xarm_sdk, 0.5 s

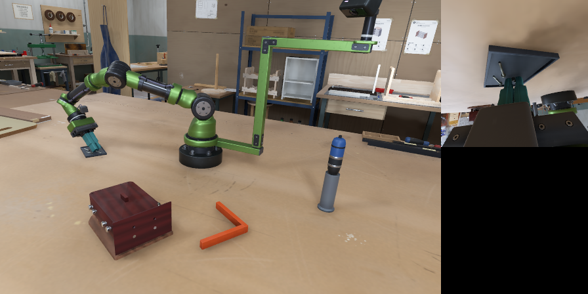R 159 -391 21, 4 66 -75, -100 6 0, 6. Camera 928 512 450, -85 -39 -35, -44 90 5
arm.set_servo_cartesian([158.8, -390.6, 21.3, 179.9, 41.4, -93.6])
arm.set_gripper_position(55)

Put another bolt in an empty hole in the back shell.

arm.set_servo_cartesian([172.9, -371.6, 55.5, 185.6, 40.5, -86.6])
arm.set_gripper_position(0)
